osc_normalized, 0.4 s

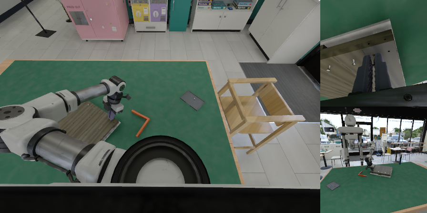R 568 288 66, -34 35 -88, -65 -76 -6, 6. Base. Camera 239 1 704, 53 0 -85, 1 -100 0

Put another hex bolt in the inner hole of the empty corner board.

[0.000, 0.002, -0.019, 0.000, 0.000, 0.000, 1.00, 0.000, 0.000, 0.000]
